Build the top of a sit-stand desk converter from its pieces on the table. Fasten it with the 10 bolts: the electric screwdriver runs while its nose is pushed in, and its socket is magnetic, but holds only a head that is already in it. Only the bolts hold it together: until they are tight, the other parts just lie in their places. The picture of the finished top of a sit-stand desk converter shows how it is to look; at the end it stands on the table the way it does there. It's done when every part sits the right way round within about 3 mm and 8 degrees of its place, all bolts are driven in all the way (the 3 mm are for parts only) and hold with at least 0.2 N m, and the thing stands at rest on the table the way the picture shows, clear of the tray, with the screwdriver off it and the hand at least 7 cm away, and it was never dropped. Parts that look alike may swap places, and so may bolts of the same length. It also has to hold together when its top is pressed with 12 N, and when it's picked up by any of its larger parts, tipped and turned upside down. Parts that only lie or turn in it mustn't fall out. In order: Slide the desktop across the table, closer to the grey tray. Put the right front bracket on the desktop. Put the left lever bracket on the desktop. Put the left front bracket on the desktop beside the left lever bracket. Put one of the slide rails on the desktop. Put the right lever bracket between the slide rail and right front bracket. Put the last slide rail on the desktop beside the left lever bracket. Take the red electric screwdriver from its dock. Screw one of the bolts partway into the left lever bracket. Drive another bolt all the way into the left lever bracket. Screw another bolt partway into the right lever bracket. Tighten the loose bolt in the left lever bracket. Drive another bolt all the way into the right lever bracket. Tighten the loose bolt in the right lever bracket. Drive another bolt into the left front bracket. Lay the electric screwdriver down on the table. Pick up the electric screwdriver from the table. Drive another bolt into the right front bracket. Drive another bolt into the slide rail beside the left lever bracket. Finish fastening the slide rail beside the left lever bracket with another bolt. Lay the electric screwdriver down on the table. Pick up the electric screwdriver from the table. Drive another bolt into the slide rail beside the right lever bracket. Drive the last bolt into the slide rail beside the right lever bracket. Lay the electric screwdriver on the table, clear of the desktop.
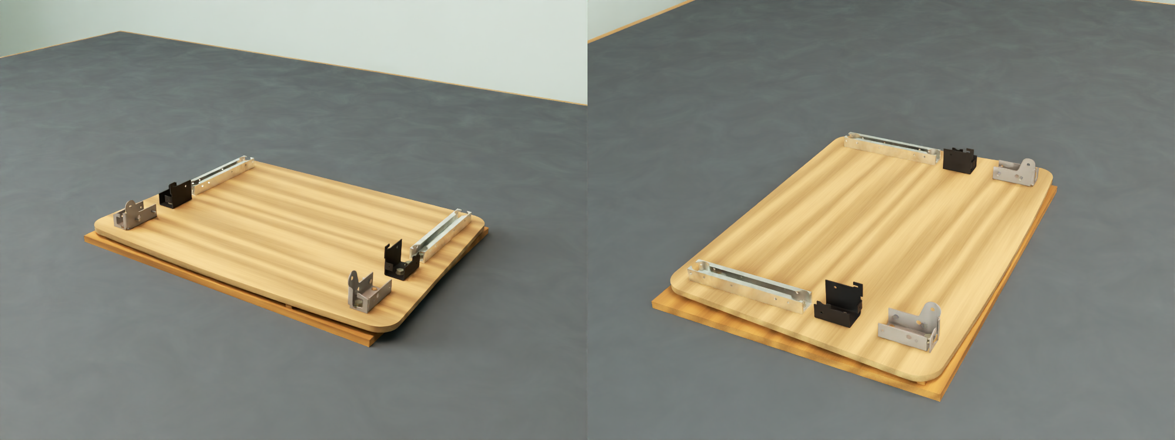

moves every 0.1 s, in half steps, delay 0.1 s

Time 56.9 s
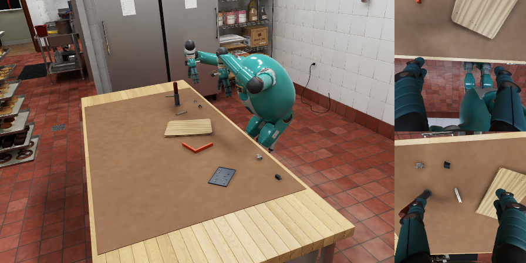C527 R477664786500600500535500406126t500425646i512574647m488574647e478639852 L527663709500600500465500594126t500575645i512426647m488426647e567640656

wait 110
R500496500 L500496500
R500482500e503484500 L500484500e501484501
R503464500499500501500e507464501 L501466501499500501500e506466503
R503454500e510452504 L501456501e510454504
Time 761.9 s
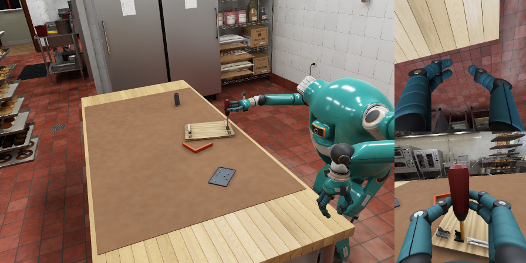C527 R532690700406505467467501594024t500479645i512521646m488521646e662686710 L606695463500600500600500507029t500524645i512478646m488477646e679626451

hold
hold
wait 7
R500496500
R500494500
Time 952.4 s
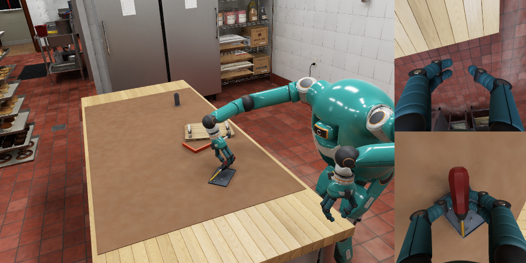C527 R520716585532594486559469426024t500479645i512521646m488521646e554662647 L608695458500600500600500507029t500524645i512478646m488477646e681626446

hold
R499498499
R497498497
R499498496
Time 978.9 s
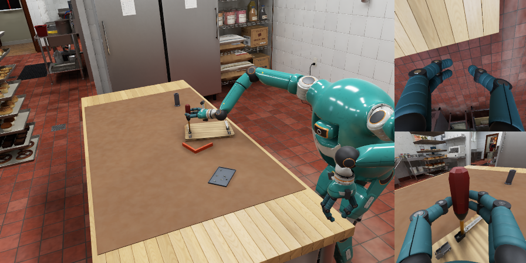C527 R471691694417514554555500583024t500479645i512521646m488521646e570634687 L608695458500600500600500507029t500524645i512478646m488477646e681625446

R500500500
R500498500
hold
hold
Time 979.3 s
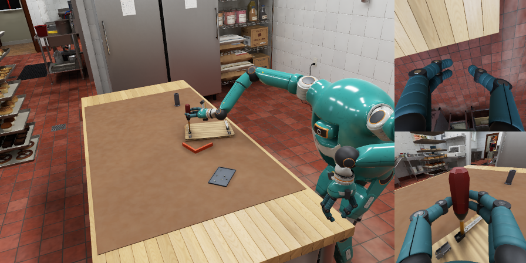C527 R471691694417515554555500584024t500479645i512521646m488521646e570633687 L608695458500600500600500507029t500524645i512478646m488477646e681625446

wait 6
Rt500526488i500479492m500478491
R500504500t500527487i500478491
R500506500
R501506499m500477491
R501508499
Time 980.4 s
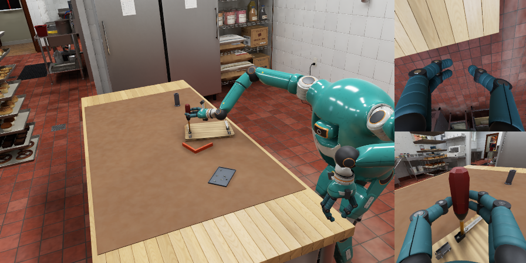C527 R471691694417514554555500583024t500480645i512521646m488521646e570633687 L608695458500600500600500507029t500524645i512478646m488477646e681625446

hold
hold
R500508500
hold
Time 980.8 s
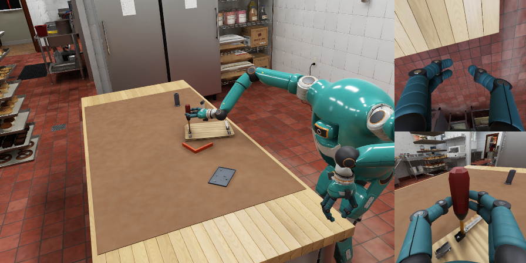C527 R471691694417514554555500583024t500480645i512521646m488521646e570634687 L608695458500600500600500507029t500524645i512478646m488477646e681625446

hold
hold
R500508500
hold
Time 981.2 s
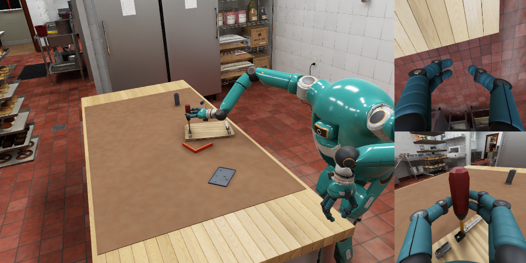C527 R471691694417514554555500583024t500480645i512521646m488521646e570634687 L608695458500600500600500507029t500524645i512478646m488477646e681625446

hold
R500508500
hold
R500508500
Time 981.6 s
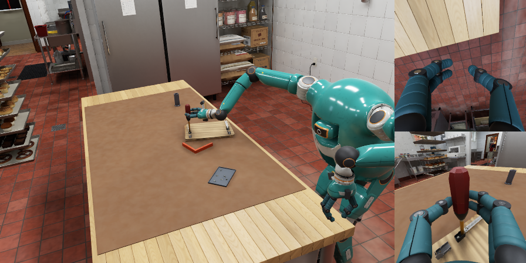C527 R471691694417514554555500583024t500480645i512521646m488521646e570634687 L608695458500600500600500507029t500524645i512478646m488477646e681625446

R500510500
hold
hold
hold
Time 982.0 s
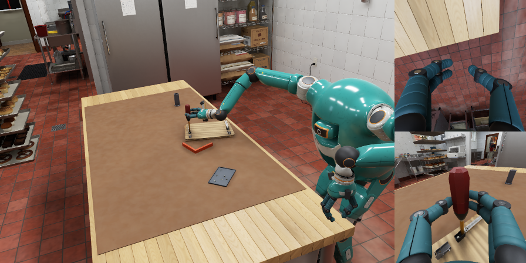C527 R471691694417514554555500583024t500480645i512521646m488521646e570634687 L608695458500600500600500507029t500524645i512478646m488477646e681625446

hold
hold
hold
R501510499
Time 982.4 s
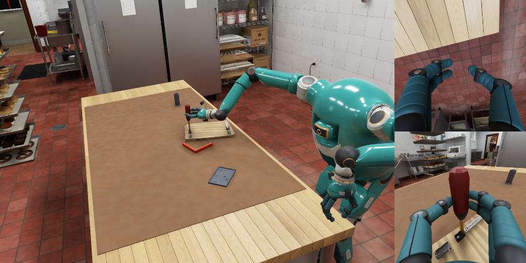C527 R471692694417514554555500584024t500480645i512521646m488521646e570634687 L608695458500600500600500507029t500524645i512478646m488477646e681625446

hold
hold
hold
hold
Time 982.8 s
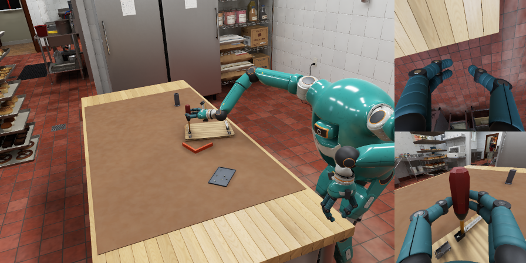C527 R471692694417514554555500584024t500482643i512523647m488523648e570634687 L608695458500600500600500507029t500524645i512478646m488477646e681625446

R501510501t500523490i500474489m500473488
hold
Ri500476490m500475489
Rt500526488m500476490
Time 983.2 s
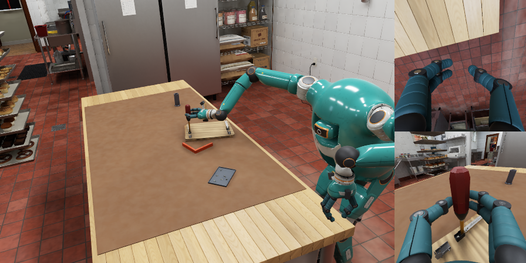C527 R471692694417514554555500584024t500480645i512521646m488521646e570634687 L608695458500600500600500507029t500524645i512478646m488477646e681625446

R501512499i500477491
hold
R500512500
R500512500
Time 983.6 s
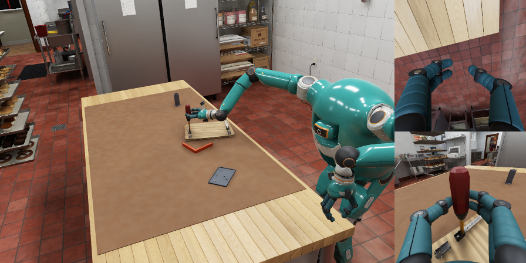C527 R471692694417514554555500584024t500480645i512521646m488521646e570634687 L608695458500600500600500507029t500524645i512478646m488477646e681625446

hold
hold
hold
hold
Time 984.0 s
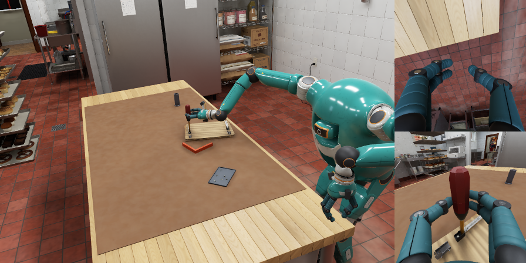C527 R471692694417514554555500583024t500480645i512521646m488521646e570634686 L608695458500600500600500507029t500524645i512478646m488477646e681625446

hold
hold
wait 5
Rt500524489i500479491m500478491
R500506500500496497500t500523490i500479492m500479492
